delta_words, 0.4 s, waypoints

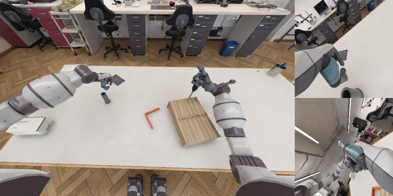R 270 410 404, -77 -28 -57, -55 -18 82, 0, tips 86 116 98, 31 45 90, 7 37 75. L -313 598 551, 0 100 0, -23 0 -97, 1, tips 24 -43 133, 27 -74 135, 8 -54 93. Base. Camera 714, 0 81 59, 100 0 0

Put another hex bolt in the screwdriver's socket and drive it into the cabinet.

R left 15 down 8 near 18 tipaway 5 tipright 4t497502501i501501494m501504498 L left 1 down 1 away 1 tipaway 0t500500500i499500500m500500500 B500500500
